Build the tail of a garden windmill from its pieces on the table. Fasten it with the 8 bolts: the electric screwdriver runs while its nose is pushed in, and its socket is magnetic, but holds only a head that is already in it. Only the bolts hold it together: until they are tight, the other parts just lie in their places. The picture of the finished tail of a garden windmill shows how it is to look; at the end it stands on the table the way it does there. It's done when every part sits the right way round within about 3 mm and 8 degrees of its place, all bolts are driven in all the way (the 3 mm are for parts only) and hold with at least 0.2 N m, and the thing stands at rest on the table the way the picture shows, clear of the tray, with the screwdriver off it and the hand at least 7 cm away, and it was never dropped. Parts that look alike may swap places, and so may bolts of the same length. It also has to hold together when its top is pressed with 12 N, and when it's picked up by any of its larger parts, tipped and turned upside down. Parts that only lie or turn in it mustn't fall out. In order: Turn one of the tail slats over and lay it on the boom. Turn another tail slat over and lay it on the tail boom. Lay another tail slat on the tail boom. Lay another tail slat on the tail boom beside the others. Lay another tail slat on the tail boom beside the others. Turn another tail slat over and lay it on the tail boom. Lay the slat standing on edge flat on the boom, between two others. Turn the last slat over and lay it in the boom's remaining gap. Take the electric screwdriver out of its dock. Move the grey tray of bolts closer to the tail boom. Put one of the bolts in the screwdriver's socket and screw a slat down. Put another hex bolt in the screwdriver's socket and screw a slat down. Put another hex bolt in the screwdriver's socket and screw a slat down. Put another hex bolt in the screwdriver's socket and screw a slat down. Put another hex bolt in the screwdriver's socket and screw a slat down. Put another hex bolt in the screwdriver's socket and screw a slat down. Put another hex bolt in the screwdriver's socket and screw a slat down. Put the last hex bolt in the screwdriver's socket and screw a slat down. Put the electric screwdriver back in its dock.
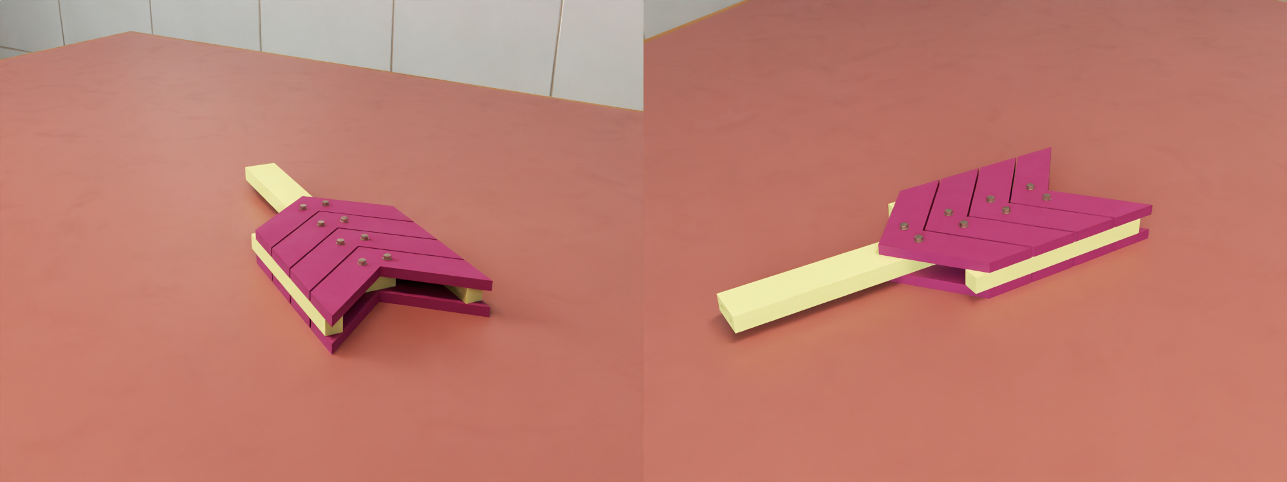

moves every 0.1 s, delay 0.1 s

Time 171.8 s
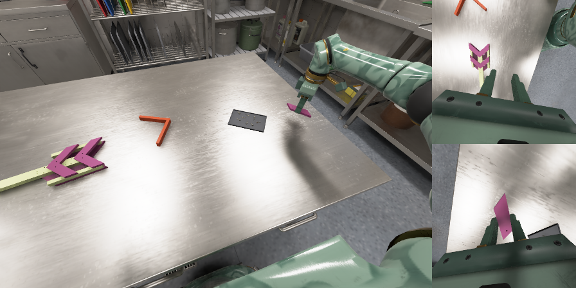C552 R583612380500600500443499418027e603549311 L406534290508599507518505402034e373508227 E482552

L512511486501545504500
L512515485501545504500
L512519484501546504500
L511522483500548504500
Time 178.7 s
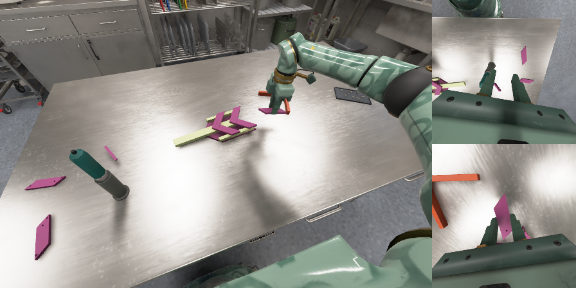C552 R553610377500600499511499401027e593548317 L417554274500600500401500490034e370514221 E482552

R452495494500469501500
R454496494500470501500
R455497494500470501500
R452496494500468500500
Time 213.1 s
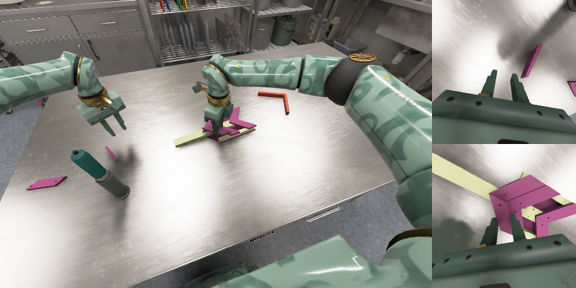C552 R502614355501600500541500591026e567547325 L414610351500600500433500426030e410536281 E482552

hold
hold
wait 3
R501500499
R501501498
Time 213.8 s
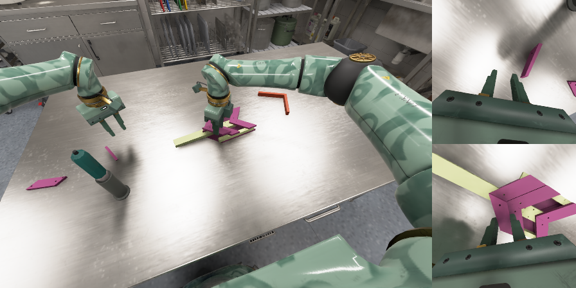C552 R502614355501600500541500591026e567547325 L414610351500600500433500426030e410536281 E482552

R502503497500500499500
R502504497
R500504498
R500503499
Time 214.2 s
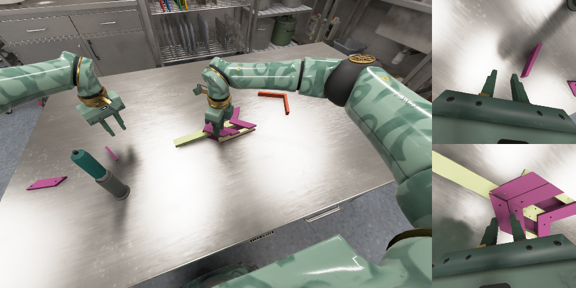C552 R503616354502600500541499591026e567547325 L414610351500600500433500426030e410536281 E482552

R499503499
R499502499
R499501500
hold
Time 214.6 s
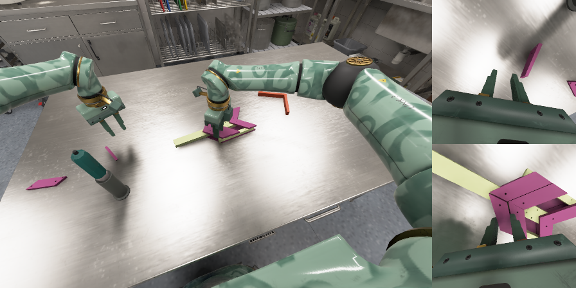C552 R503617354502600500541499591026e567548325 L414610351500600500433500426030e410536281 E482552

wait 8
R500500500
R501500501
hold
hold
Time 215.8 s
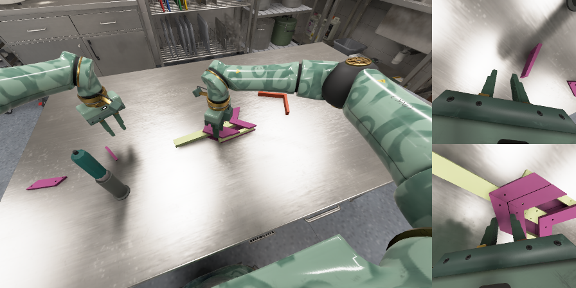C552 R503618355501600500541499591026e566548325 L414610351500600500433500426030e410536281 E482552

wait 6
R500499499500500500515
R500499499500500500507
hold
hold
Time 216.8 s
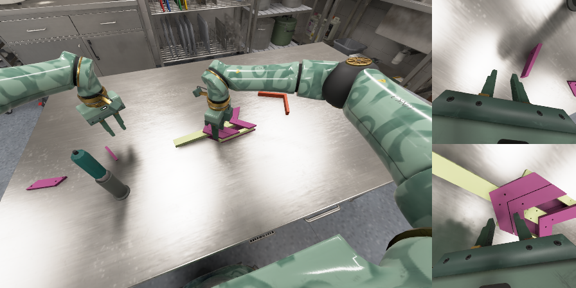C552 R503618355501600500541499591033e567548325 L414610351500600500433500426030e410536281 E482552

hold
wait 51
R500499500 L500499499500500500503
R500497500 L500500496
R500494499 L499501491500500500495
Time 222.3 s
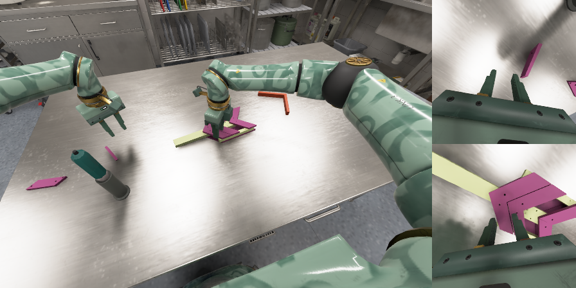C552 R503617355501600500541499591033e566548325 L414610350500600500433500426033e410536281 E482552

R500490499 L498503483
R500487500 L498504477
R500485499 L497504473
R500486499 L497505472500501500500
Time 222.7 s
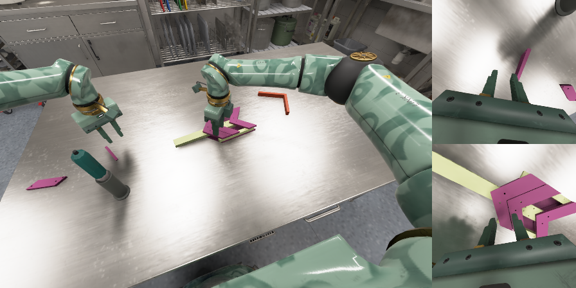C552 R503613355501600500541499591033e567546325 L413612343500600500433500426028e402533277 E482552

R500489499 L497506475
R501493499 L498509479
L499510488
L499511495
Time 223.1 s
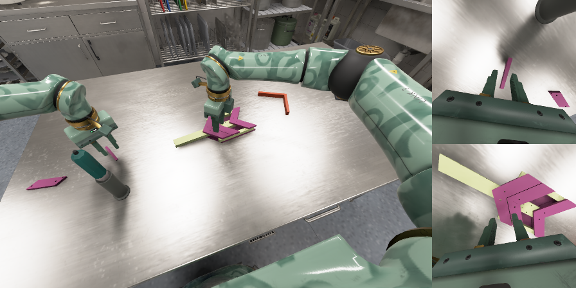C552 R503609355501600500541499591033e567543325 L412616333500600500432500427028e393531270 E482552

L500511498
L500509499
L500506499
L500503499
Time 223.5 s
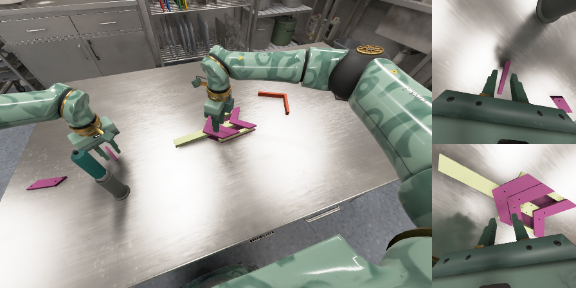C552 R503609355501600500541499591033e567543325 L411620332500600500432500427028e393533270 E482552

hold
L500500500500500500472
hold
hold
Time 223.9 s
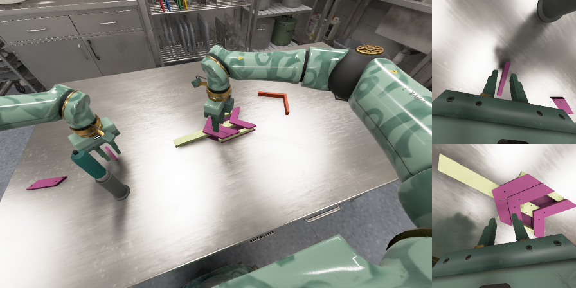C552 R503609355501600500541499591033e567543325 L411621332500600500432500427011e393534270 E482552

hold
hold
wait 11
R500499499500500500512
R498496497499502503500 L500496499
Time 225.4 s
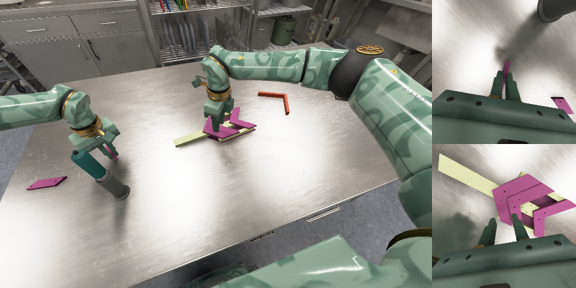C552 R503609355501600500541499591038e567543325 L411621332500600500432500427008e393534270 E482552

R495493493498505507500 L500492499
R492489488495509512500 L501486500500499500500
R488484482492513516500 L502480500500498500500
R485480477489517520500 L507476499500491498500
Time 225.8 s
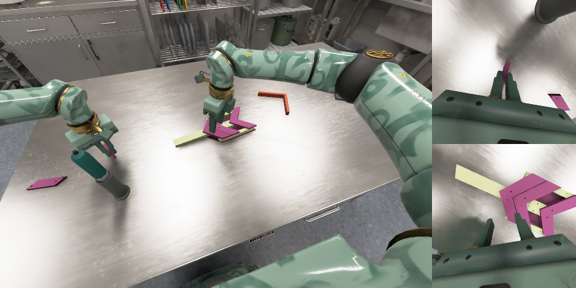C552 R500605351488599495549510586045e572545325 L412617332500600500433500426008e393532269 E482552

R482476474486519524500 L514474499500482497500e500483497
R481472473483519525500 L523476498500471495500
R482469473479520526500 L530479497500462494500
R481467473476519526500 L533481496499456492500
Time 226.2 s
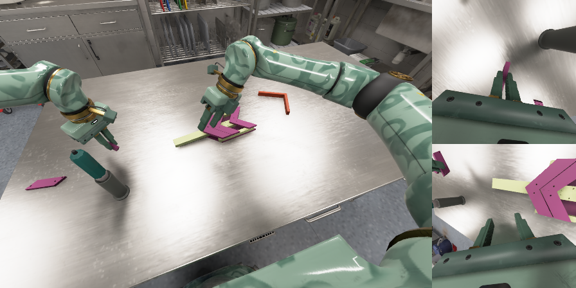C552 R492594339451586483561548563045e583553321 L419606331505600501462503407008e392525268 E482552

R482469474475517525500 L534482496498454491500
R483473476477514522500 L533484496496455491500
R484478480481510518500 L531486496496458491500
R484485484485506514500 L532485497495457490500e502495500
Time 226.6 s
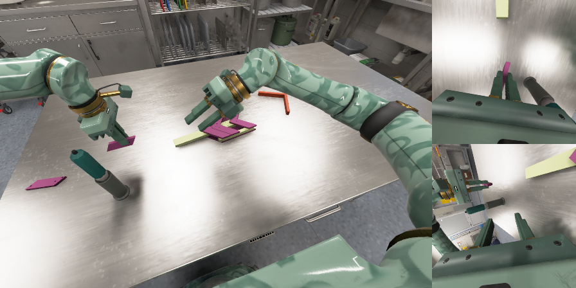C552 R484581329421555474549583526045e591565314 L434598330515599505530500405008e392522267 E482552

R485493488490503509500 L533484497493455489500
R488499492495502505500 L534484497491454489500
R491502495 L534484496490455489500
R495501498 L534482497489456489500
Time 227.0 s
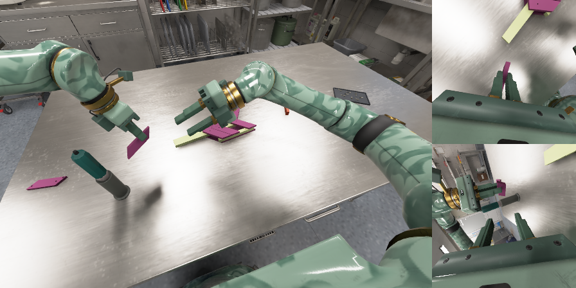C552 R478579325414542472540591513045e590572311 L449592329526596508582482446008e393521268 E482552

L534481496488456488500
R500500499 L531483497489461489500
L527486498490467490500e506494503
L520490499492476492500
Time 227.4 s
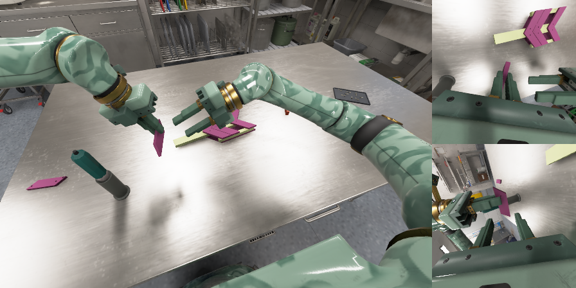C552 R477580325414542472540591513045e589572312 L463585328536593512593463508008e395519269 E482552

L513493499494484495500
L506496499497492497500
hold
hold
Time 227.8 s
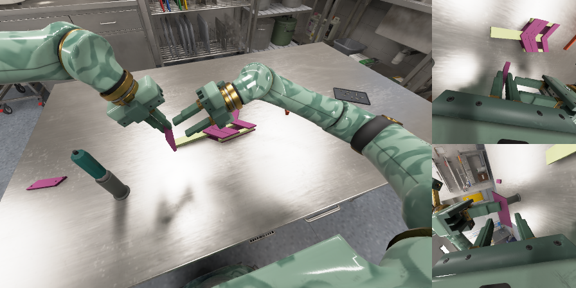C552 R477579324414542472540591513045e589572312 L468582327539591513586459529008e397518270 E482552

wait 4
R500500499500500500492
R498500498
R496502497
R493504497
